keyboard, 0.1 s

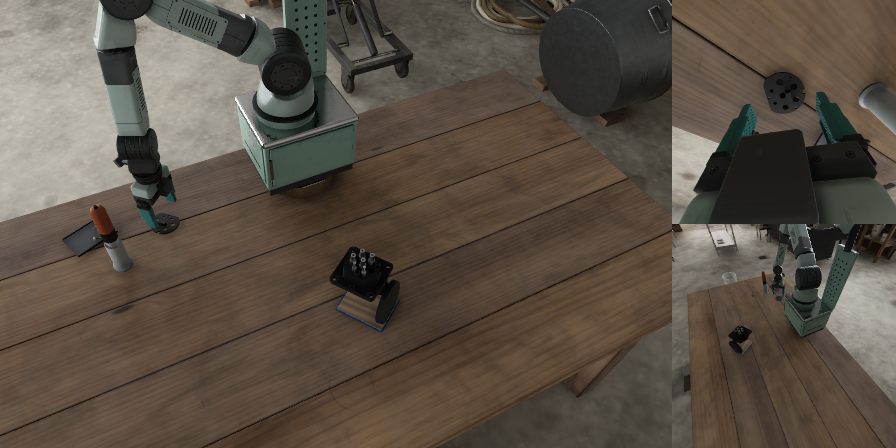R -426 1053 910, 1 100 0, -31 0 -95, 82. Camera 1113, 1 77 64, 100 -2 0

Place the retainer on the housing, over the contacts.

-
